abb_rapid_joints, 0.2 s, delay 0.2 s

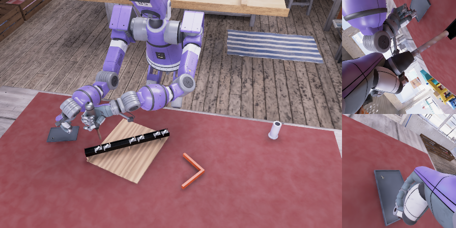R joints 85 2 12 53 -43 -111 94, 601 -347 43, 4 7 -100, -44 -90 -8, 0, tips 18 39 107, 19 51 108, 7 45 65, -10 42 57. L joints 98 5 -55 62 79 -27 -115, 732 -149 248, 93 -33 -14, 34 93 9, 0, tips 36 -63 103, 20 -36 70, 6 -35 69, -9 -32 65. Torso joints 356. Base. Camera 1408 366 1082, -70 -16 -70, -21 98 -1
T_ROB_R: MoveAbsJ [84.8,1.8,12.0,53.1,-42.9,-111.1,94.0], vmax, fine, tool0;
T_ROB_R: g_MoveTo 0.0;
T_ROB_R: Set_thumb [17.5,39.0,106.9];
T_ROB_R: Set_index [19.1,51.5,108.4];
T_ROB_R: Set_middle [6.7,44.9,64.8];
T_ROB_R: Set_ring [-9.8,42.3,57.2];
T_ROB_L: MoveAbsJ [97.6,4.9,-55.2,62.5,79.1,-26.9,-115.4], vmax, fine, tool0;
T_ROB_L: g_MoveTo 0.0;
T_ROB_L: Set_thumb [35.6,-63.3,102.8];
T_ROB_L: Set_index [19.6,-35.8,70.1];
T_ROB_L: Set_middle [5.6,-35.1,69.2];
T_ROB_L: Set_ring [-9.1,-31.6,64.6];
Set_torso [355.7];
Set_base [0.0,0.0,0.0];

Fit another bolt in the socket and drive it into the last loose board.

T_ROB_R: MoveAbsJ [89.3,-0.7,16.6,57.8,-51.7,-115.4,86.0], vmax, fine, tool0;
T_ROB_R: Set_thumb [17.6,42.1,105.8];
T_ROB_R: Set_index [20.3,45.6,104.4];
T_ROB_R: Set_middle [6.6,45.0,64.8];
T_ROB_R: Set_ring [-9.8,41.5,57.8];
T_ROB_L: MoveAbsJ [97.8,4.9,-55.3,62.5,79.0,-27.3,-114.8], vmax, fine, tool0;
T_ROB_L: Set_thumb [34.4,-65.6,101.7];
T_ROB_L: Set_index [21.5,-43.8,58.1];
T_ROB_L: Set_middle [4.6,-44.1,59.2];
T_ROB_L: Set_ring [-9.5,-42.5,52.5];
Set_base [0.0,-0.1,0.0];
